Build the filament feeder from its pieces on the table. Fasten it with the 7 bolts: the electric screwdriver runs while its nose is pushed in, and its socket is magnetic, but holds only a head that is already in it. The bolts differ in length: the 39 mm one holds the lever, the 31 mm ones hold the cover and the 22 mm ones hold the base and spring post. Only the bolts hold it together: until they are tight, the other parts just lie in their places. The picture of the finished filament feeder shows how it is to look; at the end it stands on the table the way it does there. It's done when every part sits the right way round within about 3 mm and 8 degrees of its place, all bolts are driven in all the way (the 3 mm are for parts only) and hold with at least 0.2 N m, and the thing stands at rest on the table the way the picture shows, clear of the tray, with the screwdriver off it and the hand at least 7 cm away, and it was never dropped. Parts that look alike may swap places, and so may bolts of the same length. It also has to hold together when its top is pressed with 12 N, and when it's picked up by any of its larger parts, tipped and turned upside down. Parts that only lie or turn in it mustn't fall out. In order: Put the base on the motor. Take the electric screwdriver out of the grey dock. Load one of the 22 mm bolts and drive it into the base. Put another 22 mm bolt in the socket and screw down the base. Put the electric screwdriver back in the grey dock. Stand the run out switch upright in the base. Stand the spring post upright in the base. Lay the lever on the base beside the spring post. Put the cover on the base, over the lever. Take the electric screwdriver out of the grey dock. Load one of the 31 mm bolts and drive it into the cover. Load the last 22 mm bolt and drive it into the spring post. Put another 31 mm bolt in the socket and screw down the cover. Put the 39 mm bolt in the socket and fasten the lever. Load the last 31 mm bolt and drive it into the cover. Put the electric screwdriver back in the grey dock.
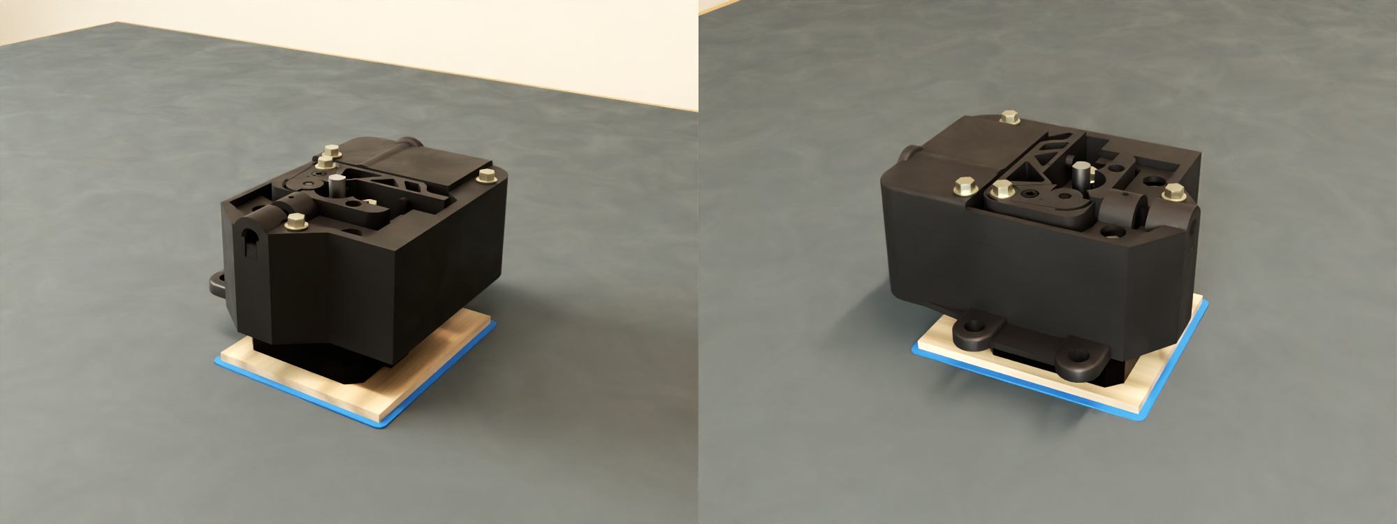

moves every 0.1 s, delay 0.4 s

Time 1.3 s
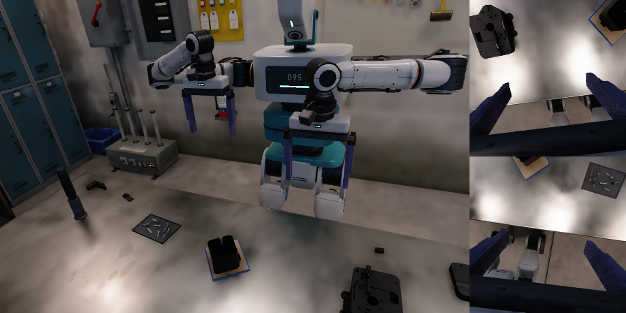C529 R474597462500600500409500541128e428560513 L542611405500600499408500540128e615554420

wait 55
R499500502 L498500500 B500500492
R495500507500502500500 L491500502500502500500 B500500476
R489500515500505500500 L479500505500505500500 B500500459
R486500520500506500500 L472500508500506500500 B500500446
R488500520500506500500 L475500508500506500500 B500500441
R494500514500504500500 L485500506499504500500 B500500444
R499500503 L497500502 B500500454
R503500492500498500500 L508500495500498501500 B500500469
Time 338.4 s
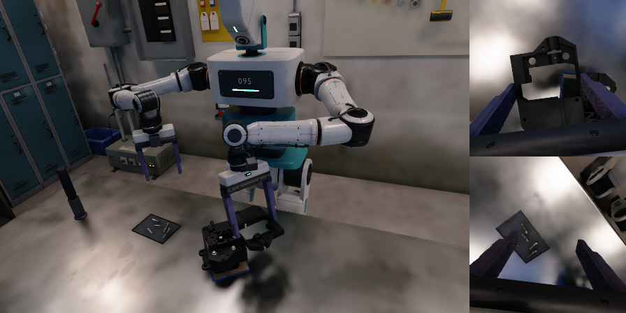C529 R426635466500600500596500527099e383580528 L499644403512596476411499454106e565583421

L491507502500506501500
L498503500
L500501500500501500500
hold
hold
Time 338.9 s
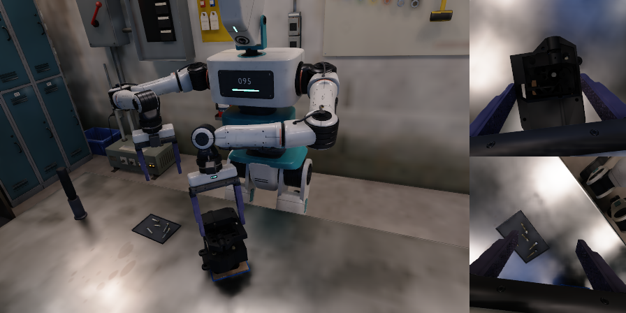C529 R425635466500600500596500527099e383580528 L478648408508596474404500471106e547584424

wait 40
L500500500
L501502499501500500500
L501505499
L501505499
L500505500
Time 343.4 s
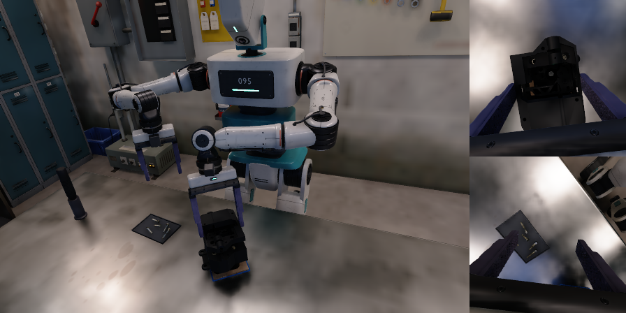C529 R426635466501600500596499527099e383580528 L477649408507596474404500473106e547584424

L500505500
L500505500
L500505501
L500504501
L501503501
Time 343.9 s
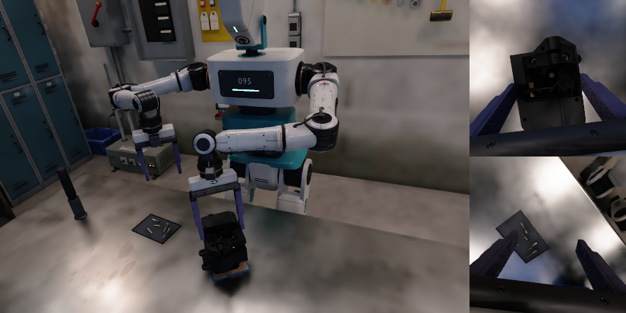C529 R426635466501600500596499527099e383580528 L477651408507597475404500473106e548585424

hold
L501502500
L501502500
L500502500
L499502500
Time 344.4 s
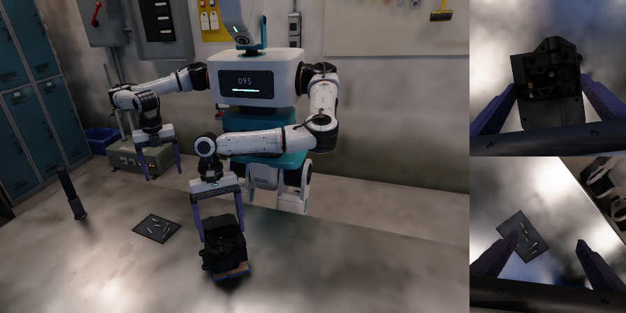C529 R426635466501600500596499527099e383580528 L477654408507597475404500473106e548587424

hold
L499501500
L501501500
L502501501
L500501500
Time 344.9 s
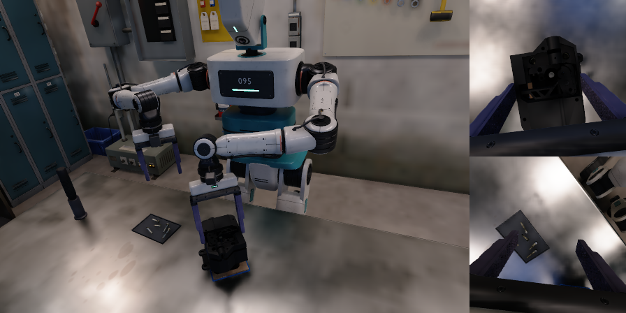C529 R426635466501600500596499527099e383580528 L477655408507597475404500473106e547587424

L500502500
L500502500
L501502501
hold
L500502500
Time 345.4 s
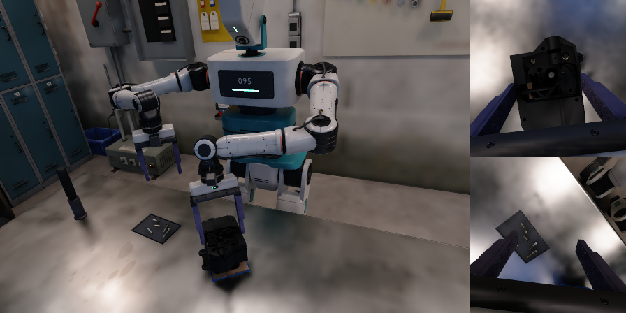C529 R426635466501600500596499527099e383580528 L477655408507597475404500473106e548587424

hold
hold
hold
hold
hold
